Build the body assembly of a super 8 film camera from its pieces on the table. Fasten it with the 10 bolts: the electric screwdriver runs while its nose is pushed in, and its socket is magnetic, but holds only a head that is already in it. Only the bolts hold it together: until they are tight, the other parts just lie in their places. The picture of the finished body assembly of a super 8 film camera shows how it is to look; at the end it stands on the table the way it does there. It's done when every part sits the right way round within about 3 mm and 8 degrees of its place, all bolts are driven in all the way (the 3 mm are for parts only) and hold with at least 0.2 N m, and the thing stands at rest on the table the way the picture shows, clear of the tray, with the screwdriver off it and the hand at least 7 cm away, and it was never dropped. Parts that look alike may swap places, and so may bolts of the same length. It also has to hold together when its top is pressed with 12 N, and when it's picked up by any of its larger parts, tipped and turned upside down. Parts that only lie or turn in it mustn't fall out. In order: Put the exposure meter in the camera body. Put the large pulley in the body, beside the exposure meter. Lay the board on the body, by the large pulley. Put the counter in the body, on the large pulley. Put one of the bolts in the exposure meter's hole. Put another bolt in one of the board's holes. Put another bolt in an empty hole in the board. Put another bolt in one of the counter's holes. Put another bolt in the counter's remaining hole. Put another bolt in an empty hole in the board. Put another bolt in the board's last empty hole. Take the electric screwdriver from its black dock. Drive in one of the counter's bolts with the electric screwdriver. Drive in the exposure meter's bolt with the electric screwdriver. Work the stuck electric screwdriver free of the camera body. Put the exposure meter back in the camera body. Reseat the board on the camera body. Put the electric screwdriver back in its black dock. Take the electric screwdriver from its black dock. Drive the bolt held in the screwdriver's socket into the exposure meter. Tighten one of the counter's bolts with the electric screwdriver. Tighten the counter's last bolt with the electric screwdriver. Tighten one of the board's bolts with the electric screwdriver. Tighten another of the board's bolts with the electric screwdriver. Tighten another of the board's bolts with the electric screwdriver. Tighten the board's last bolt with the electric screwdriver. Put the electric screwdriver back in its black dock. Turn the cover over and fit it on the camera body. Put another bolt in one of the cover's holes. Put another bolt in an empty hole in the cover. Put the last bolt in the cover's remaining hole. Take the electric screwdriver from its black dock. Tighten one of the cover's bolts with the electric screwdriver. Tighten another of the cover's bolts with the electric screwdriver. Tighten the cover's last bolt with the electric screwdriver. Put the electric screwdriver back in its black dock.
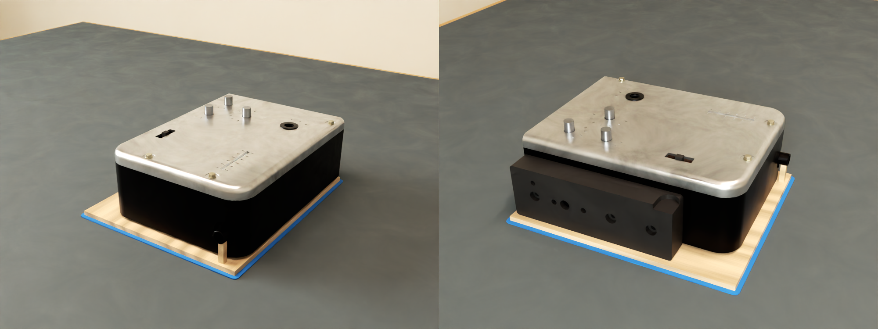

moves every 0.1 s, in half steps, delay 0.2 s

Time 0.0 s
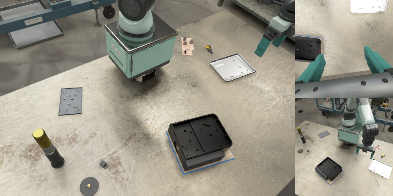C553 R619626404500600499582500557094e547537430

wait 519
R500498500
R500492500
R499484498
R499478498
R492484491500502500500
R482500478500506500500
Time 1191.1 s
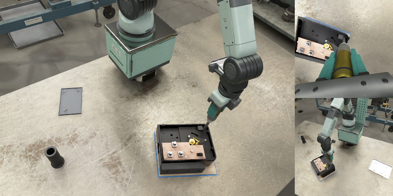C553 R571656354503600507582494557034e542545405

hold
hold
hold
hold
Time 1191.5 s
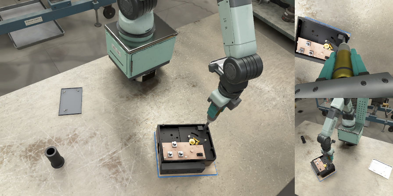C553 R571656354503600507582494557034e542545405

hold
R499510494
R501508494506500501500
R504504495505500504500
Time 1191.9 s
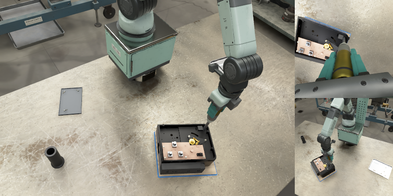C553 R571656354503600507582494557034e542545405

R507500496503500505500
R508498497503500505500
R508498497503500505500
R505500497503500505500
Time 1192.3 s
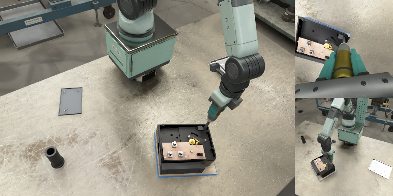C553 R571656354502600507582495557034e543545406

R505506497
R504510495
R504512495
R504512495e515516493
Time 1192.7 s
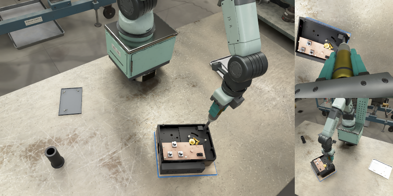C553 R572656354500600506582497557034e544545407

hold
R502510496
hold
R502508496
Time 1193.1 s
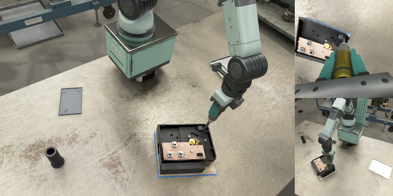C553 R572656354499600506582497557034e545546407

R502502496
R502496496
R502496496
hold
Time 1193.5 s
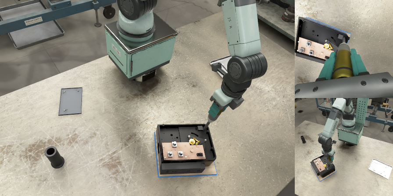C553 R572656354500600506582497556034e545545407

hold
hold
R502506496
R502512496
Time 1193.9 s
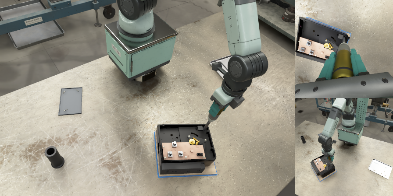C553 R572656354500600506582497557034e544545407

R502512496
R504510495
hold
R502510496
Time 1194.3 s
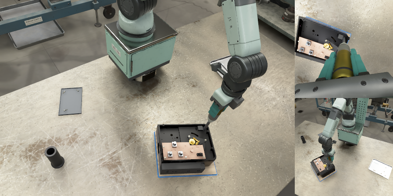C553 R572656354500600506582497557034e545546407

hold
hold
hold
hold
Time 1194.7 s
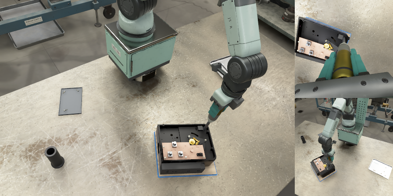C553 R572656354500600506582497556034e545546407

hold
hold
hold
hold
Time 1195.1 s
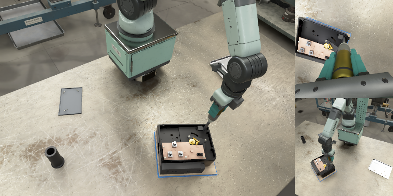C553 R572656354500600506582497556034e545546407

hold
hold
hold
hold
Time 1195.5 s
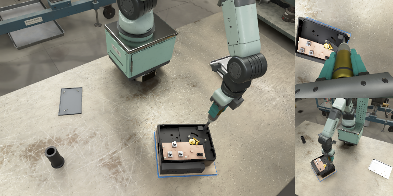C553 R572656354500600506582497556034e545546407

hold
hold
hold
hold
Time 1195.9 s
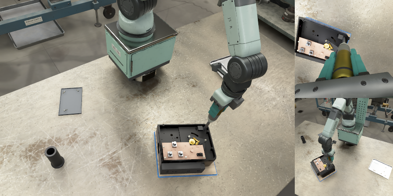C553 R572656354500600506582497556034e545546407

hold
hold
hold
hold
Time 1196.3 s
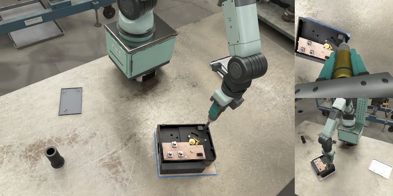C553 R572656354500600506582497557034e545546407

R503508498502500503500
R504504500500500504500
R506500501499498506500
R506498501499498506500
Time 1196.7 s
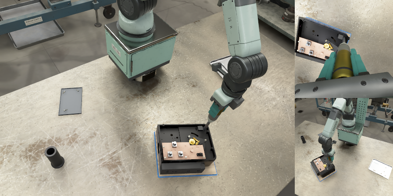C553 R572656354500600506583497556034e545545407

R506498501
R506500501499500506500
R506504501
R504510500
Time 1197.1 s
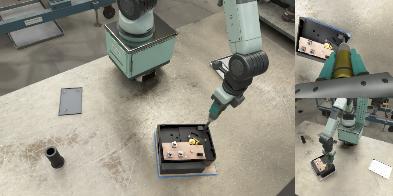C553 R572656355499600504582499557034e545545409

R504512500
R504512500
hold
hold
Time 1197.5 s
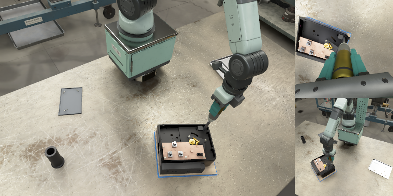C553 R572656355498600503582500557034e545545409

hold
R504508500
R504502500
R504496500
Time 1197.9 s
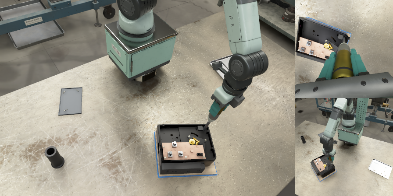C553 R572656355498600504582499557034e545545409

R504496500
hold
hold
hold
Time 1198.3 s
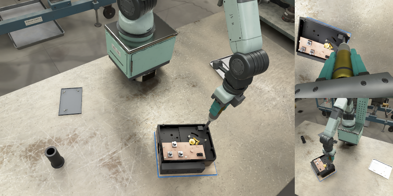C553 R572655355498600504582499557034e545545409

R504506500
R504510500
R504512500
R504512500
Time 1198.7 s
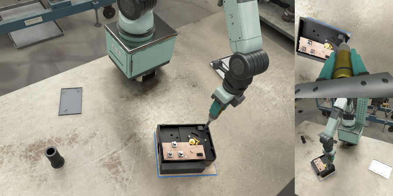C553 R572656355498600504582499557034e545545409

hold
R504510500
hold
hold
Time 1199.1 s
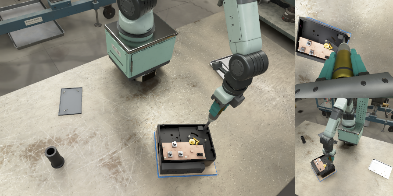C553 R572656355498600504582500557034e545545409

hold
hold
hold
hold
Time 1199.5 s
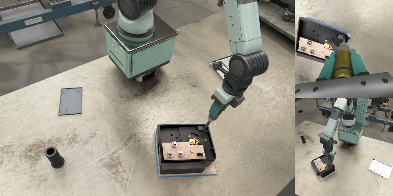C553 R572656355498600504582499557034e545545409

hold
hold
hold
hold
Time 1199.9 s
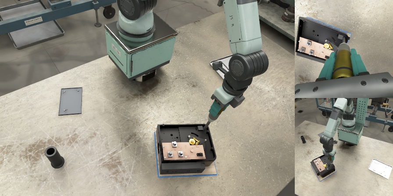C553 R572656355498600504582499557034e545545409

hold
hold
hold
hold
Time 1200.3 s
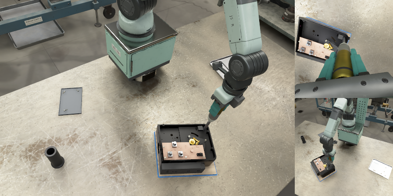C553 R572656355498600504582499557034e545545409

hold
hold
hold
hold
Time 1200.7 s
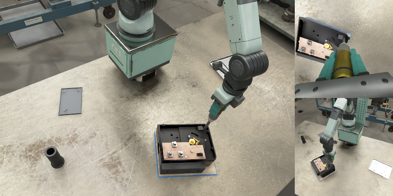C553 R572656355498600504582499557034e545545409

hold
hold
R503508501
R498506501500500500500
